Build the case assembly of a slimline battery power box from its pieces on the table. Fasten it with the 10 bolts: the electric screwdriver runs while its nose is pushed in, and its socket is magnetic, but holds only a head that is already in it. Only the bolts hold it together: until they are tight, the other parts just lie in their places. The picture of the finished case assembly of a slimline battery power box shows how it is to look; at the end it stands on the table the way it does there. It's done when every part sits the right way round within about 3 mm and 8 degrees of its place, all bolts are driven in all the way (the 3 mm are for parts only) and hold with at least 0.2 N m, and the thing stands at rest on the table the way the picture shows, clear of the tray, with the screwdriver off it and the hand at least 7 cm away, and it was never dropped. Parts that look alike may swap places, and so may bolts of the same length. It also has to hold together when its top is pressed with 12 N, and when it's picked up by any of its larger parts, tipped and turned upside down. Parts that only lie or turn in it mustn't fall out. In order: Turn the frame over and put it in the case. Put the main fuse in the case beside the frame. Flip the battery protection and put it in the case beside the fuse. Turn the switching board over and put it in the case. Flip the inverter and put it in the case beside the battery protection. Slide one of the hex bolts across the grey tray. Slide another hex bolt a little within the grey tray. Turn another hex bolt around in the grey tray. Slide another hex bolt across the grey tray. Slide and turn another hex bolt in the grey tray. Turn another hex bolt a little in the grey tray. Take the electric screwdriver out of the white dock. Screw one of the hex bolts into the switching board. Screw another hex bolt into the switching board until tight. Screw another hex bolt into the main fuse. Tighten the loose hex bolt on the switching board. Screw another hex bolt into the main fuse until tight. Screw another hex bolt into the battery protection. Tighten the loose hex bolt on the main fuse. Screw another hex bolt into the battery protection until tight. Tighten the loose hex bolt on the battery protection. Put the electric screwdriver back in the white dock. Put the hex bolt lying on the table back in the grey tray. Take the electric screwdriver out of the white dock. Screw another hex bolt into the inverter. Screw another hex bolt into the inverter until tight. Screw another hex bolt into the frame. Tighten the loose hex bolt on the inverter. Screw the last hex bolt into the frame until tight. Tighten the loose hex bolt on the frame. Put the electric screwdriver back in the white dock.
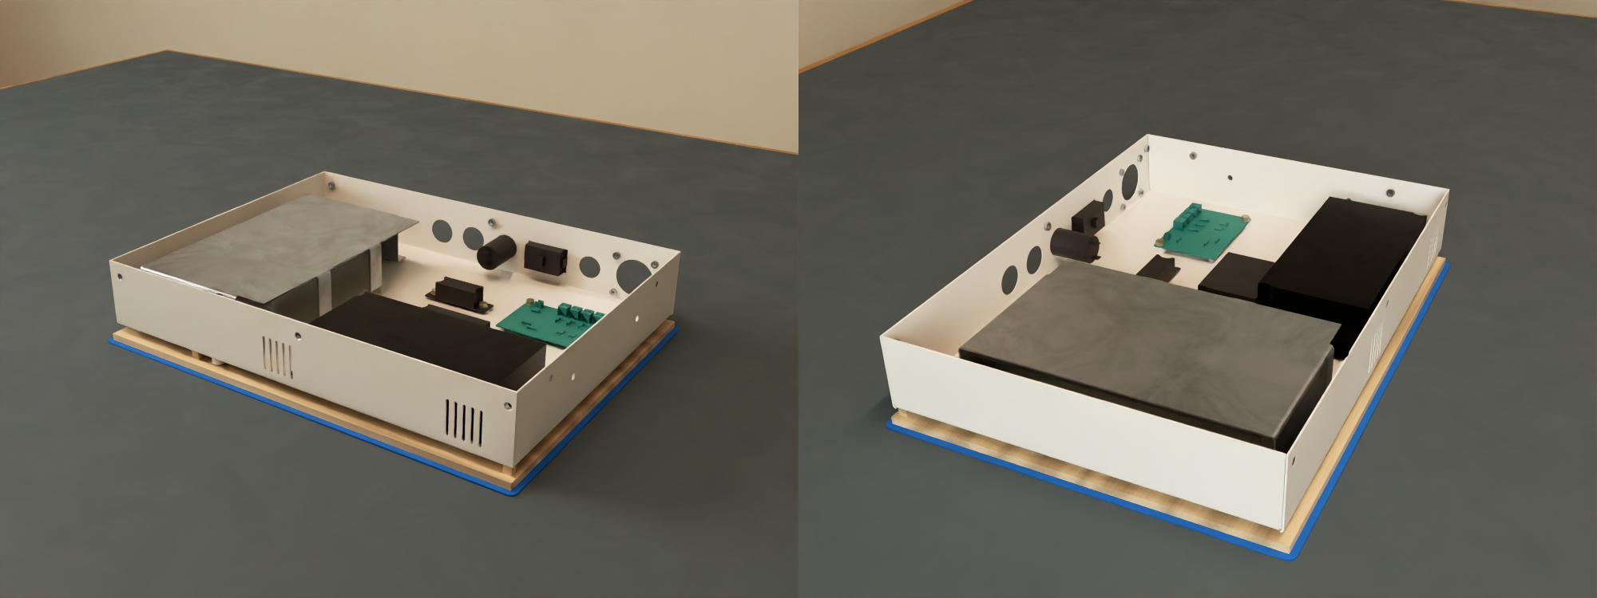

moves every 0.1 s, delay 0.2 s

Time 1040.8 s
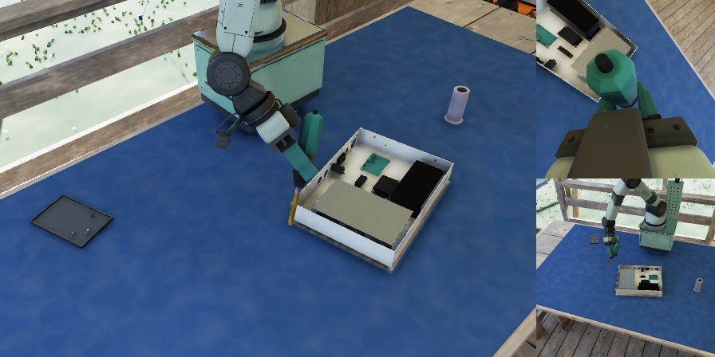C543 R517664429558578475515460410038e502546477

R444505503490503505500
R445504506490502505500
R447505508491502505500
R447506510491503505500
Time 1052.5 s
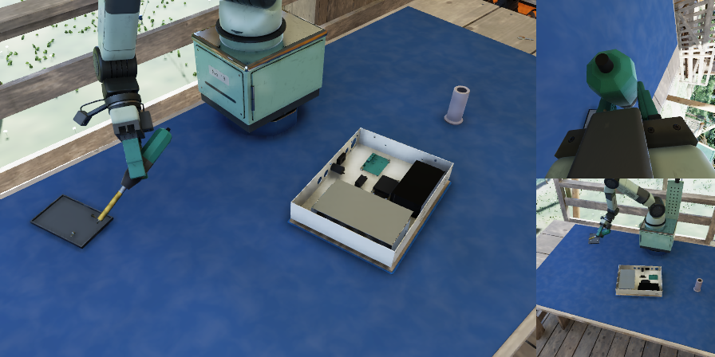C543 R446676437521568430510427432038e462560471

R549492472505505494500
R549492475505505495500
R550492477505505494500
R551492480505505494500
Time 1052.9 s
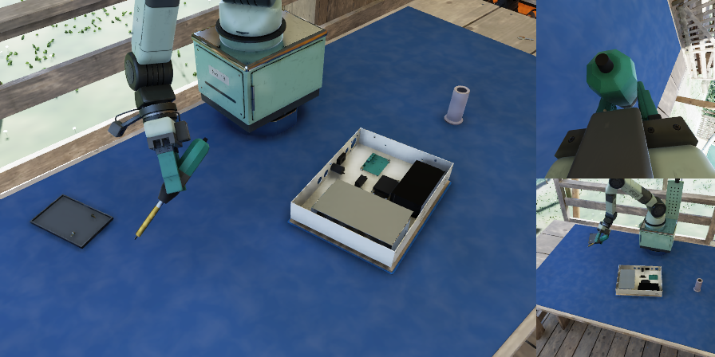C543 R467674425522572434500433426038e478554471

R553492482505504494500
R555492483505504494500
R555493486505505493500
R555494489504505493500
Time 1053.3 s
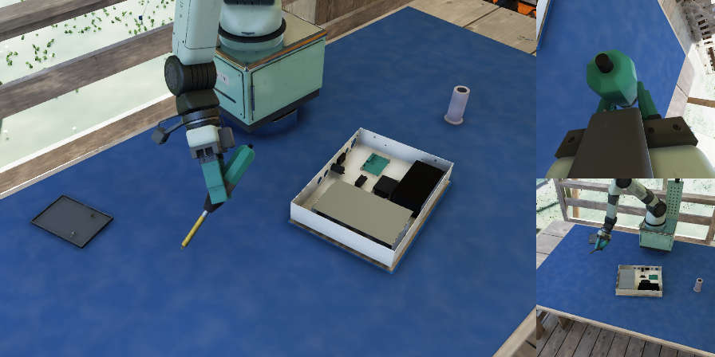C543 R489671417524575438489439421038e491549473

R553495493504505493500
R555494494505505493500
R555494497505505493500
R555494500504506493500
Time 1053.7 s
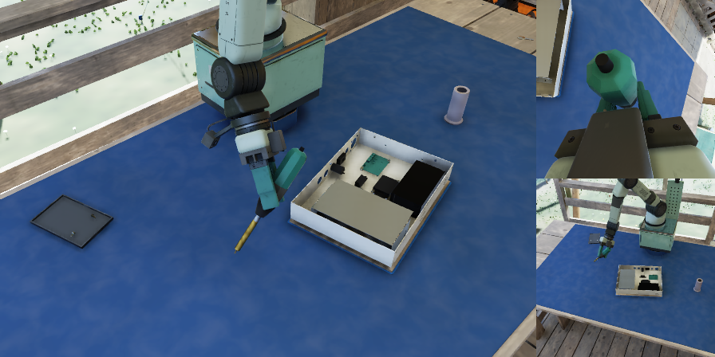C543 R513669413527577442476447419038e502547476

R555494502504506492500
R557494506504505492500
R554495510504505492500
R555494514504505492500
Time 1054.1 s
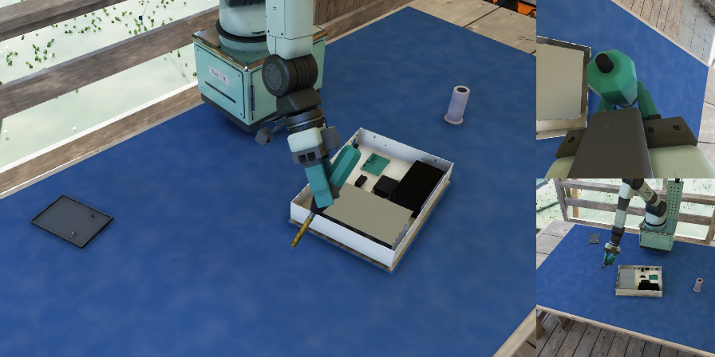C543 R536667414530577444464455418038e512546479

R553494517504506492500
R553493519504506491500
R553493523504506491500
R550493526503505491500
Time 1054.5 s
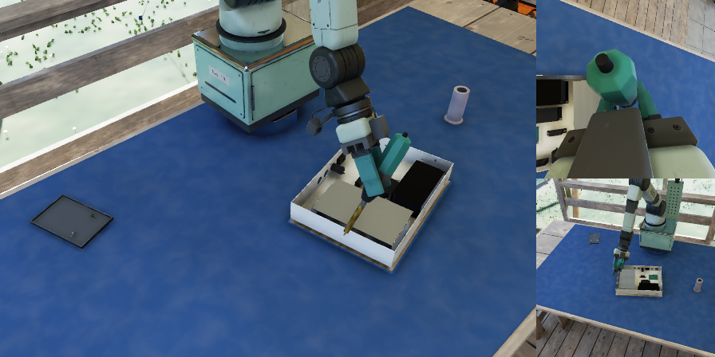C543 R560665421535577446452466419038e524546484

R546495530503505491500
R544496534503506491500
R541497536503506491500
R540496539503506491500
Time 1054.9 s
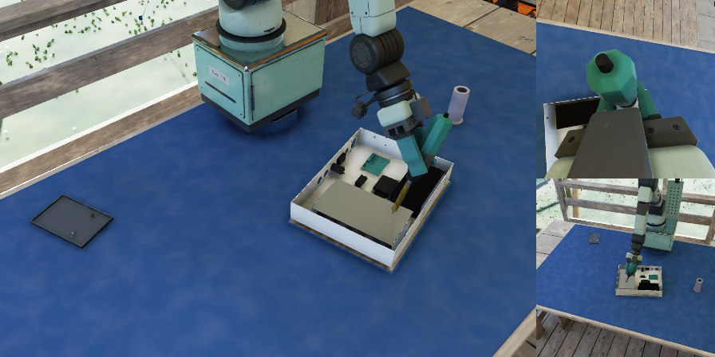C543 R580663433540575447441477423038e534545492

R536497540503506491500
R534497544502505491500
R531498547502505491500
R527501546502506491500
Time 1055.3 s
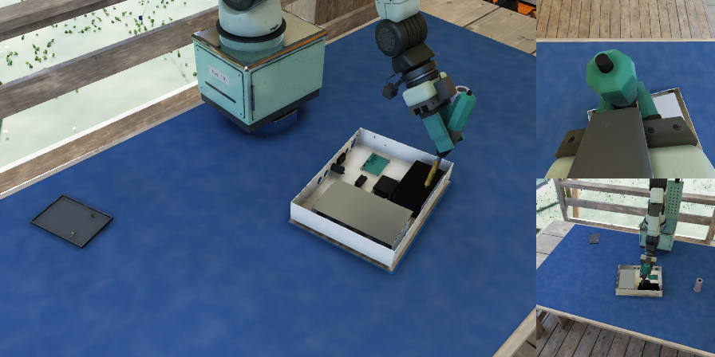C543 R596662451545571446432488427038e543545503

R523508545502506491500
R515517533501505493500
R507528517
R501530504
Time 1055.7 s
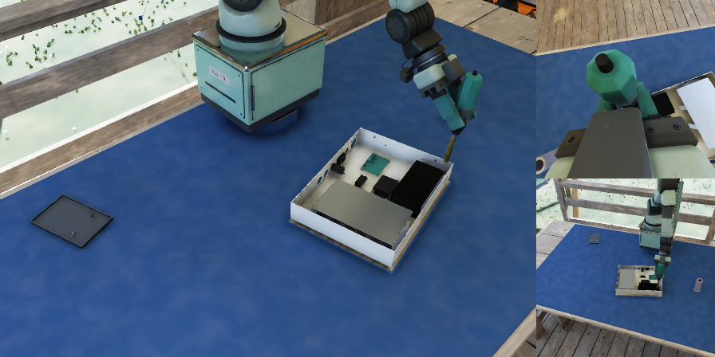C543 R605665469549567444426498433038e552549510

R500525500500500499500
R500516500
R499507500
hold
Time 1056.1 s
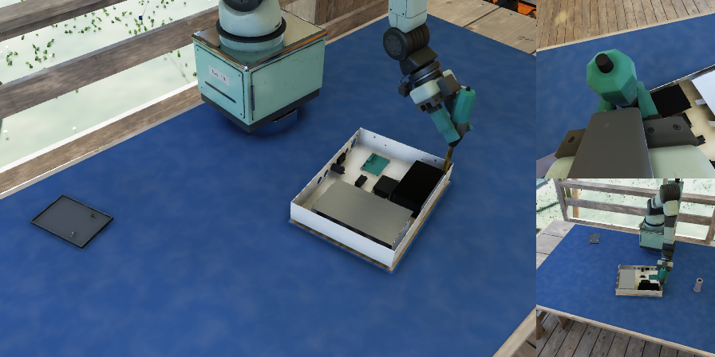C543 R606676470550566443425500434038e560558507

hold
hold
R500499500
hold
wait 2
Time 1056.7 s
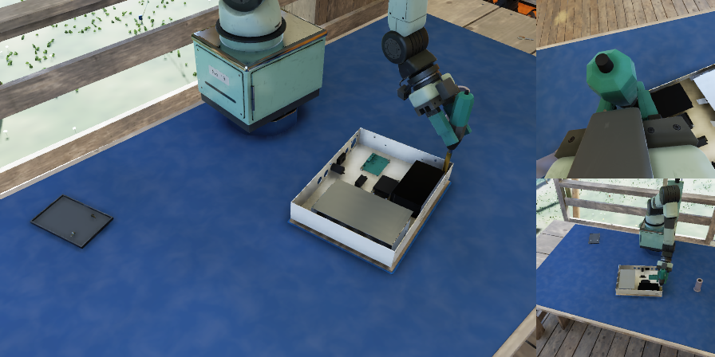C543 R606677470550566443425500434038e560558506

hold
hold
hold
hold
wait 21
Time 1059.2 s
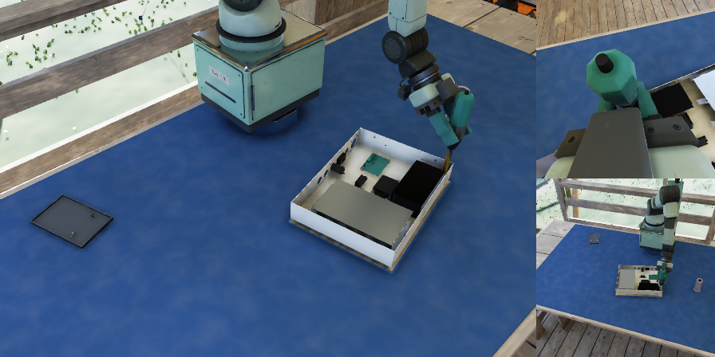C543 R606677470550566444425500434038e560558506

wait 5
R499499499
R498500497
R497501496
hold
R500501499
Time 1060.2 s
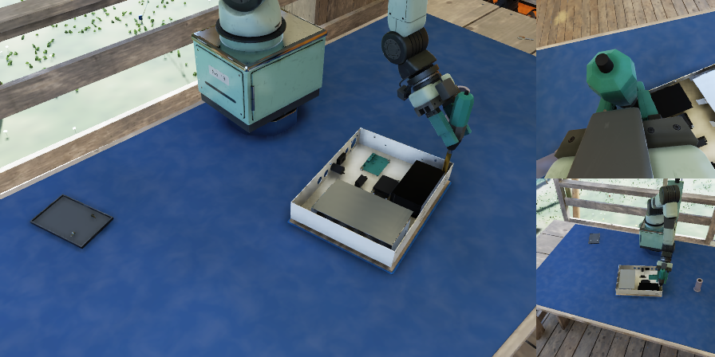C543 R605677469550566443425500434038e560558506

R500501500
R499501500
R499501500
R500501500
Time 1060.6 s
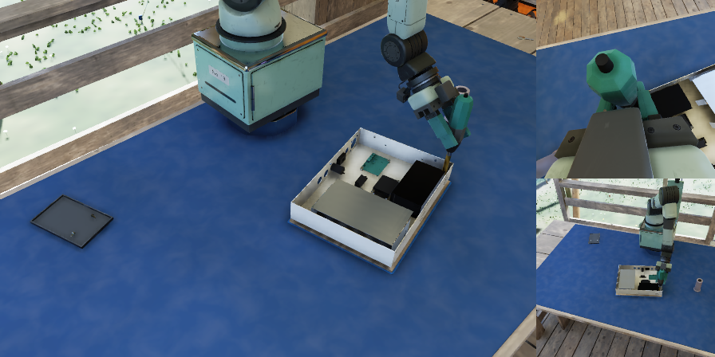C543 R605678468550566443425500434038e560559505

hold
R500500500500500500500
hold
hold
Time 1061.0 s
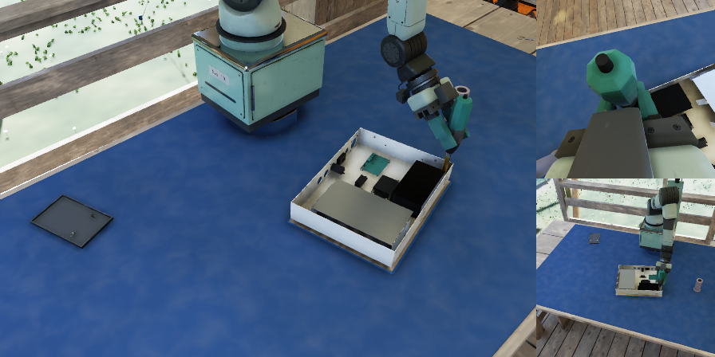C543 R605678468550566444425500434038e560559505

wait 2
R500499501
hold
R500500501
R499501501
R499501501
R500501500
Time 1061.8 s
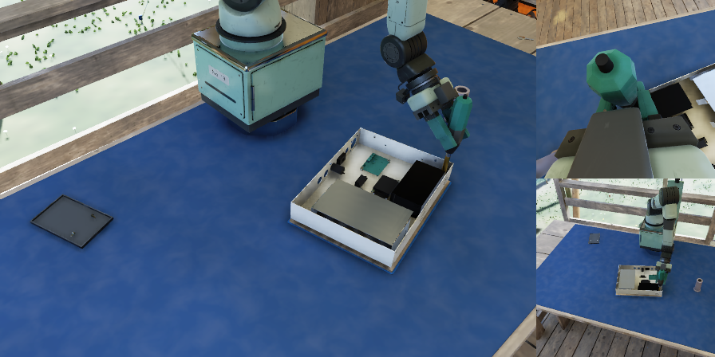C543 R605679468549566443425499434038e561560505

R500501500
hold
hold
hold
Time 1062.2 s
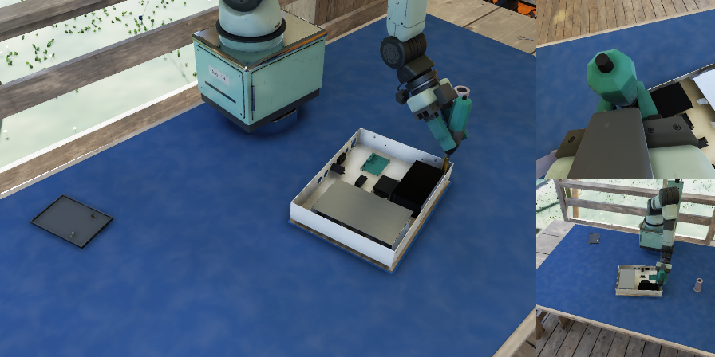C543 R605679468550566443425499434038e561560505

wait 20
R501501500
R501502500
R500503500
hold
R500502500
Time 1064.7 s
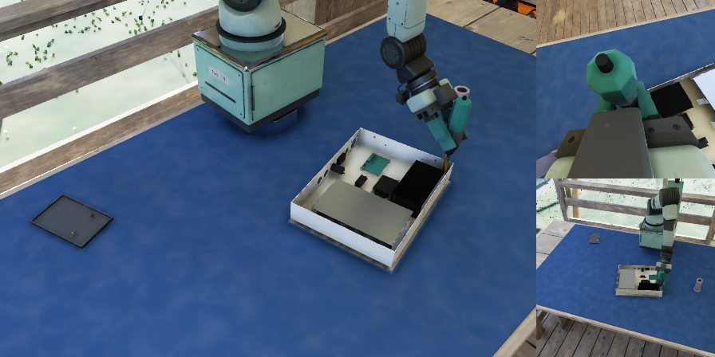C543 R605679469549566443425499434038e561561505

hold
hold
hold
hold
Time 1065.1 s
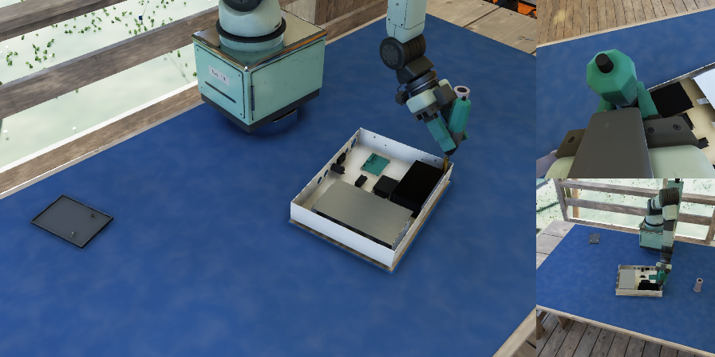C543 R605680469550566443425499434038e561561505

hold
hold
hold
hold
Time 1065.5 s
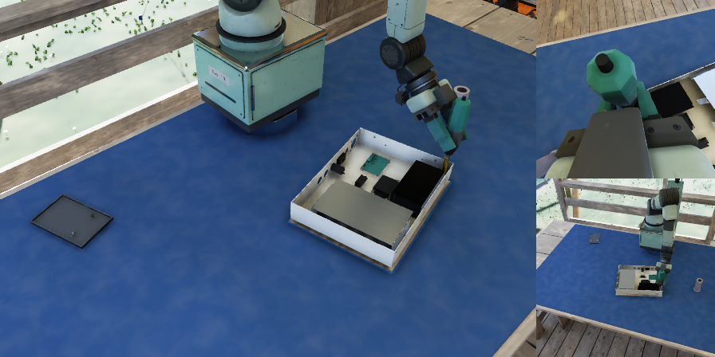C543 R605680469550566443425499434038e561561505

hold
R500502500
R501503500
hold
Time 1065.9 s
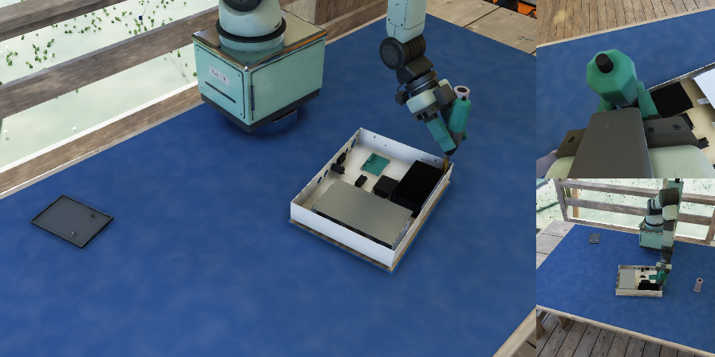C543 R605680469550566443425499434038e561561505

hold
R500502500
hold
hold
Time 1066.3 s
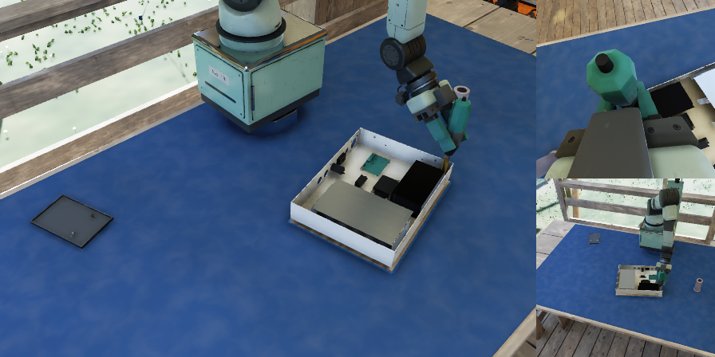C543 R605680469549566443425499434038e561561505

hold
hold
hold
hold
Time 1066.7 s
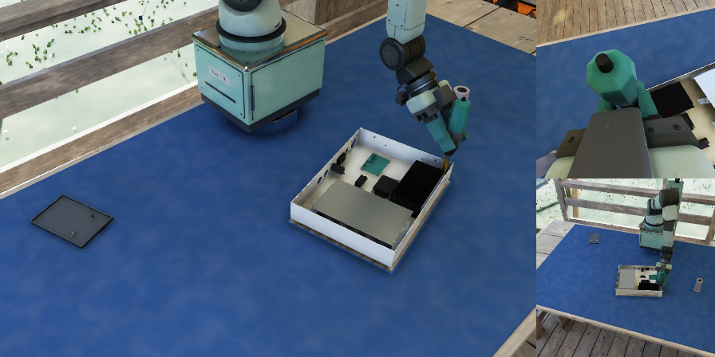C543 R605680469550566443425499434038e561561505

hold
hold
R501502500
hold
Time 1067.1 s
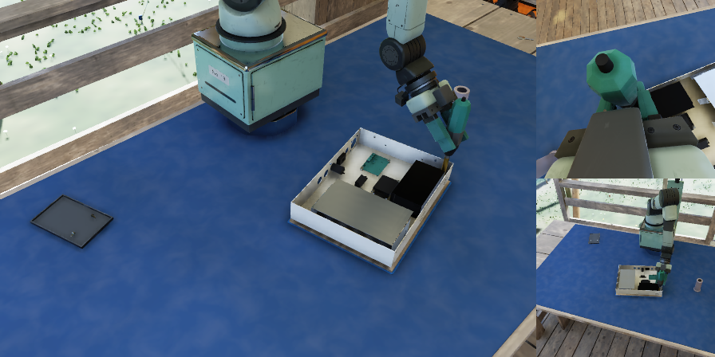C543 R605680469550566443425499434038e561561505

hold
hold
R500502500
hold
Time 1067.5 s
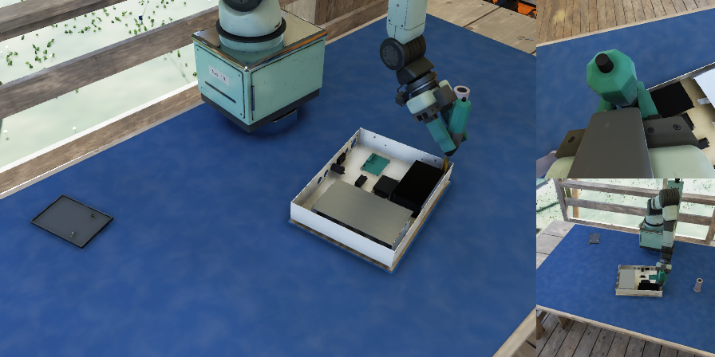C543 R605680469549566443425499434038e562561505

hold
R500502500
hold
hold
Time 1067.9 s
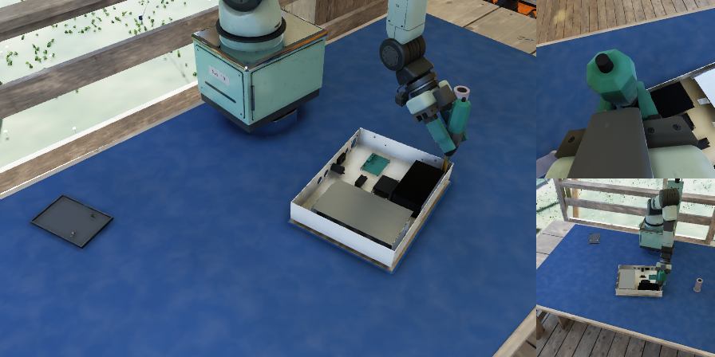C543 R605680469550566444426499433038e562561504

R500503500
hold
hold
hold
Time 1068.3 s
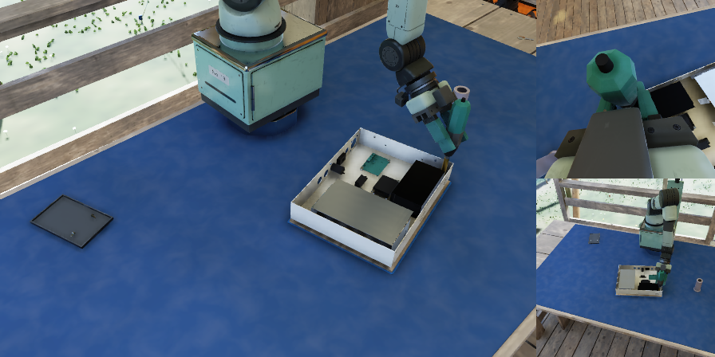C543 R605681468550566443425500434038e562562504

hold
hold
hold
hold
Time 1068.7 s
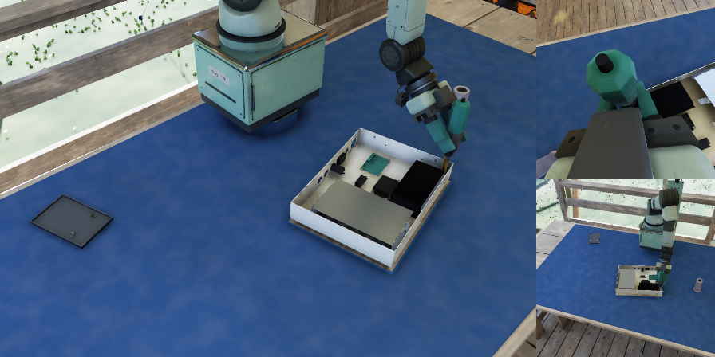C543 R605681468550566443425500434038e562562504

hold
R500499500
R501496500
R501494500
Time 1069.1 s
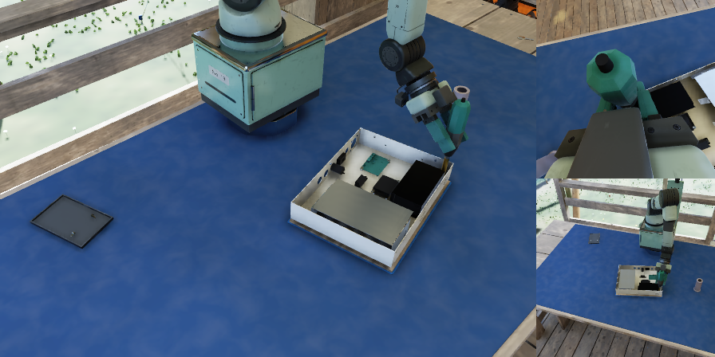C543 R605680468550566443425500434038e562561504

R500491500
R500489500
R500491500
hold
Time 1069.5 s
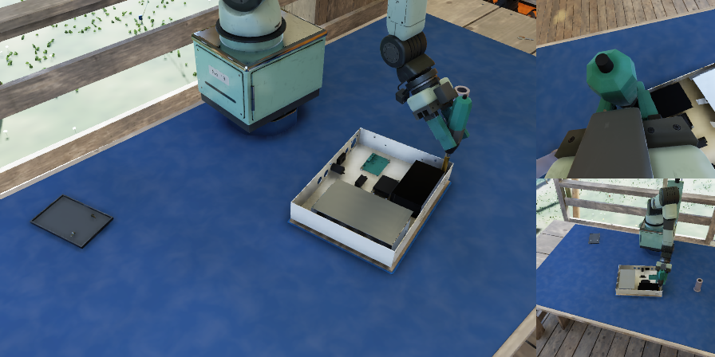C543 R605677469550566444425500434038e560559505

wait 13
R500499500
hold
hold
hold
hold
hold
hold
hold
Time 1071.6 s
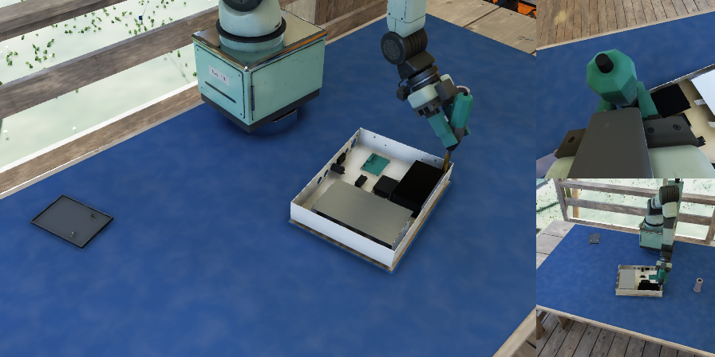C543 R605677468550566444425500434038e559558506

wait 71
R500497500
R500493501
R500488502
R500485502
R501484501
R501485501
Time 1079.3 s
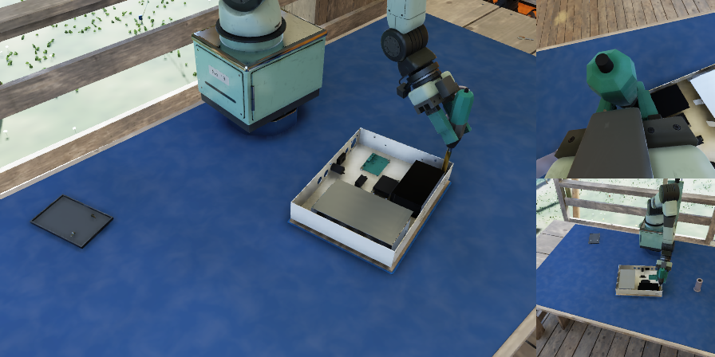C543 R605673469550566444425500434038e557554508

R500484500500501500500
R498481497501504500500
R495478491502507499500
R486482478504512499500
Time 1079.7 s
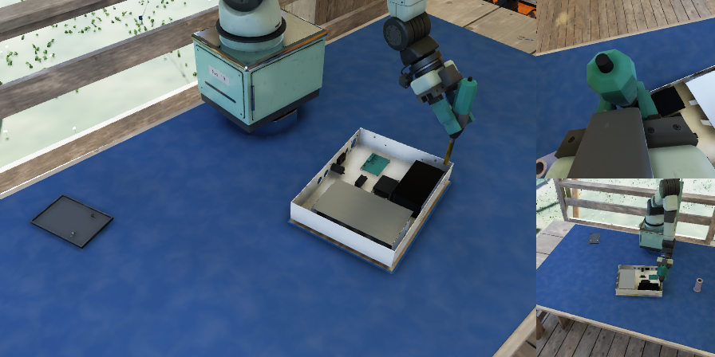C543 R605667469549566443424500435038e553549511

R476488466505516499500
R470494459506517499500
R466498456507518499500
R464500458508517499500
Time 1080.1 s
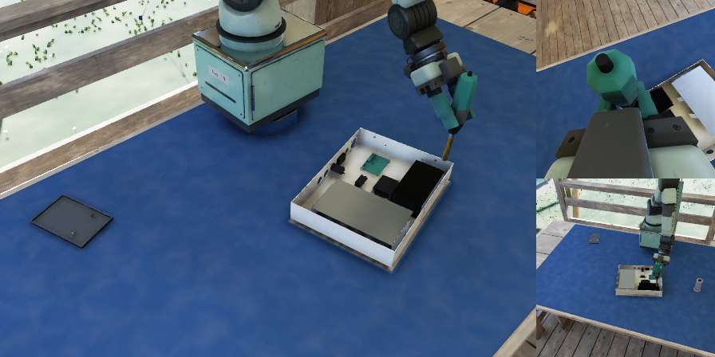C543 R598661458539570439413505450038e546545509

R462501459508517499500
R462501461508516499500
R461501461509517499500
R459502461510517499500
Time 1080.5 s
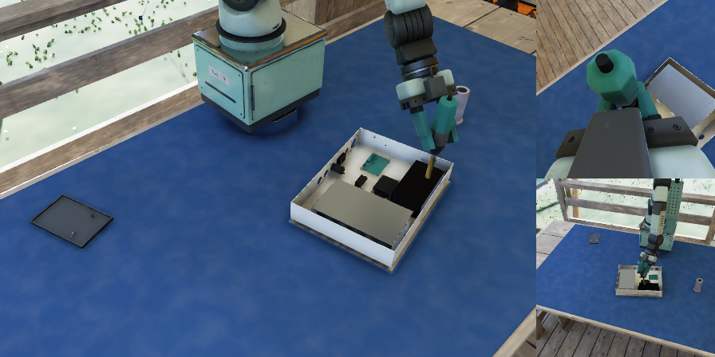C543 R582661441524576440404510474038e541544503

R458503463510516498500
R457504467509515498500
R454503469509515499500
R454503471510514499500
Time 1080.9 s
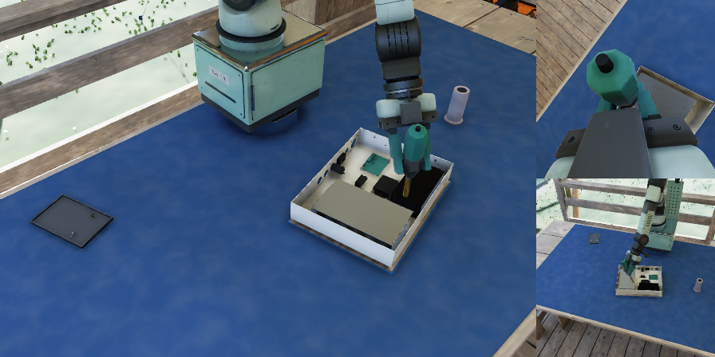C543 R565663424513584448401515500038e540546497

R453503472510514498500
R451504473511515498500e506518480
R451505475511515499500
R450505478510515499500
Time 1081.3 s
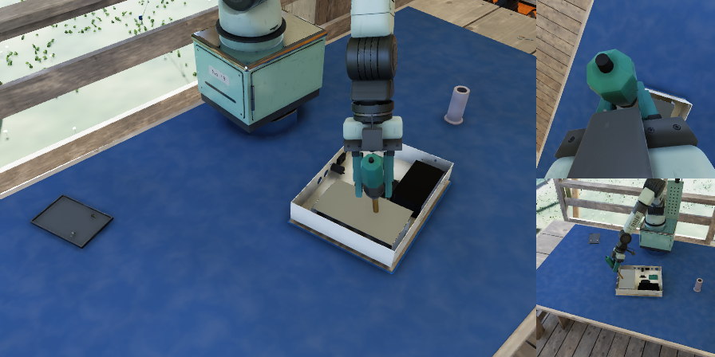C543 R545665412505591460404516523038e542552490

R450505482510514498500
R448506484510514498500
R447506486510514498500
R446506488510515497500
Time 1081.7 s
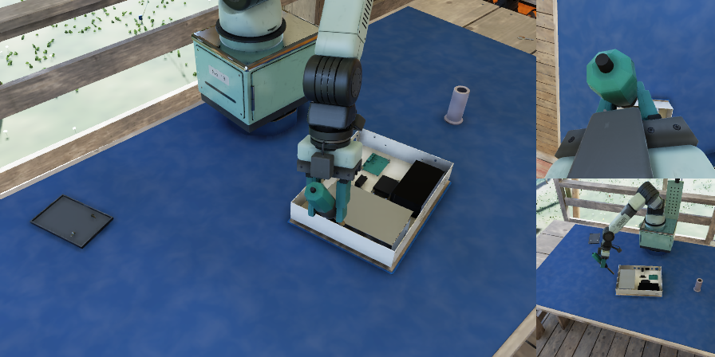C543 R524667403501597475412512545038e539560478

R446506491511515497500
R448506493510514497500
R447506495510514498500
R446507499510514497500e470524474
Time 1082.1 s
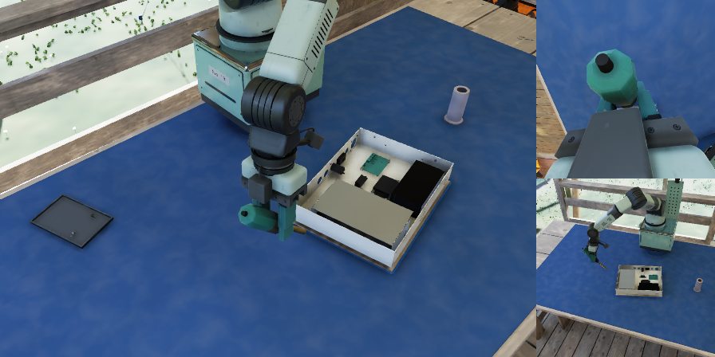C543 R501670399501600490424507565038e528568465

R447507503510515497500
R446505505509515497500
R445504506509515497500
R447503509509515497500
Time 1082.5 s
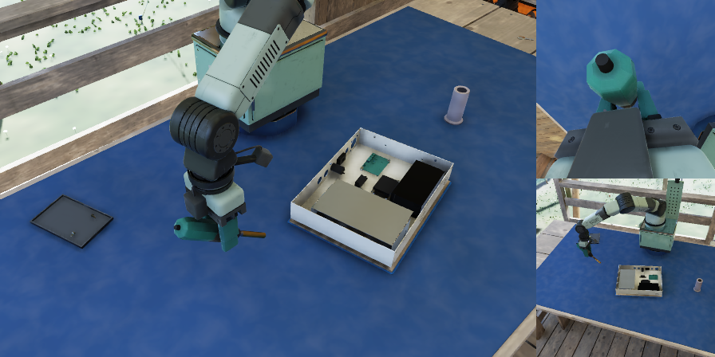C543 R479674399505600505440499580038e514577455

R449503511508515497500
R450503514508515497500
R449504517508515497500
R450505521507516497500
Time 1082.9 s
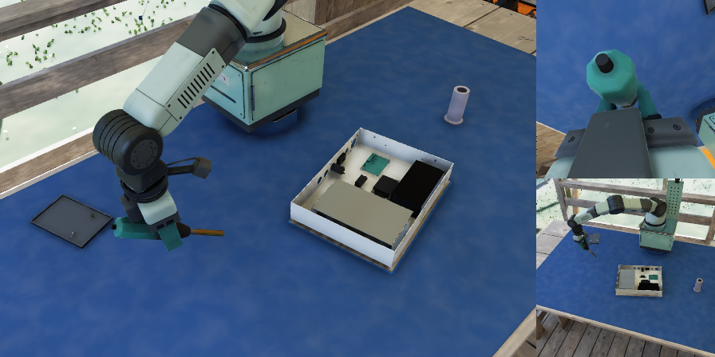C543 R456675403512598516459491591038e496585449

R450505523506516497500
R452504524506516497500e459518501
R453503525506516497500
R457502527505515498500
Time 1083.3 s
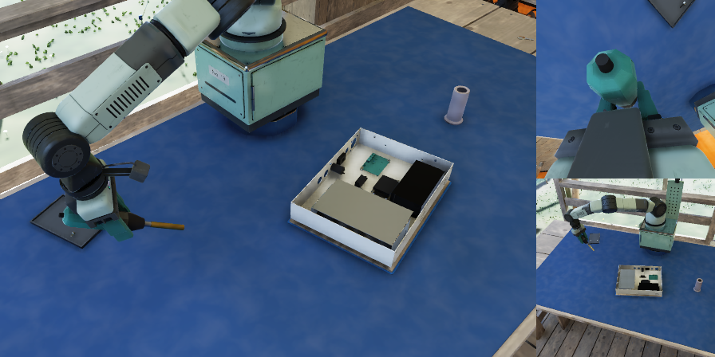C543 R435678412521595522480482596038e477592449

R457501530504516498500
R458502533504516498500
R459502534503517498500
R460501536503517498500
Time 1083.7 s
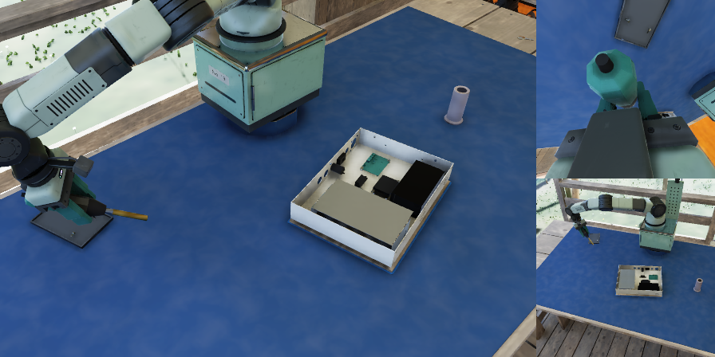C543 R416679424530593523502475597038e461597453

R463500536502516498500e468507515
R464501540502517499500
R468503540501517499500
R470508542500518499500
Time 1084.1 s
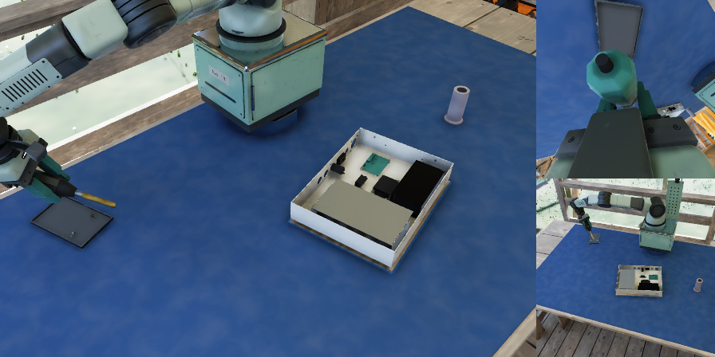C543 R400680439538591518525471593038e447599460

R476516540499519500500
R484526536498519501500
R493531529497517501500
R498531521497514501500e491512505
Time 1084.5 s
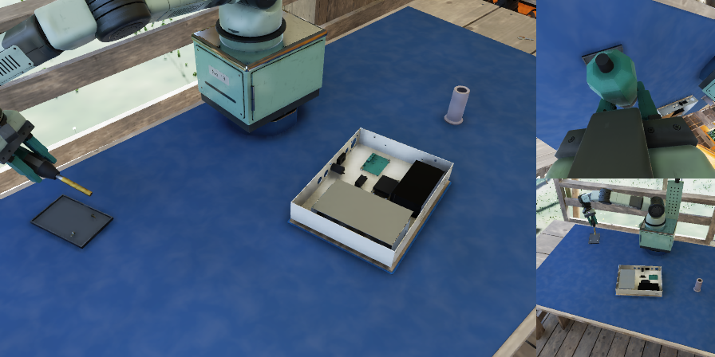C543 R388685457543590506549471582038e436600467

R499528515498511501500
R500522508499507501500
R500516504499504500500
R500508501
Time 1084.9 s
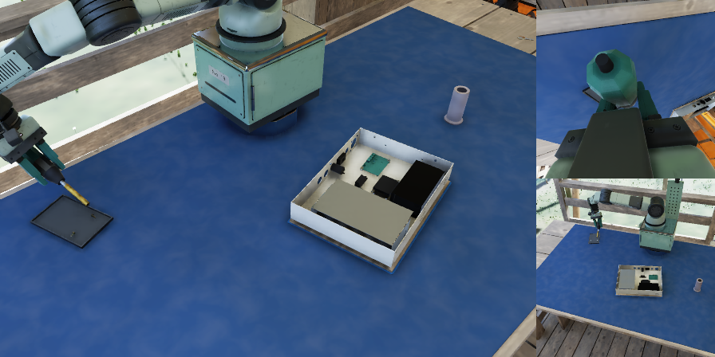C543 R387698465542591494564475572038e433605469

hold
hold
hold
hold
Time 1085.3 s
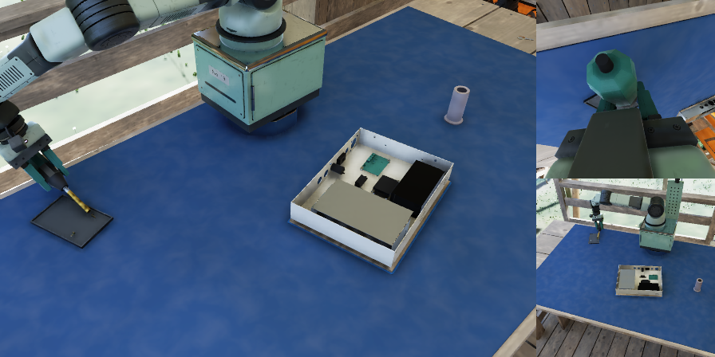C543 R388702465542591493566475571038e433606469

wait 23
R500500500
R501502499
R503503497
R503503497
R504501496
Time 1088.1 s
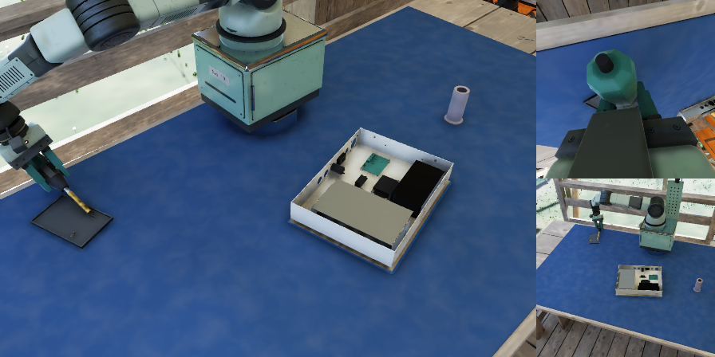C543 R388702465542591493566475571038e433606469

R508500493
R513499490
R514499490
R513499491
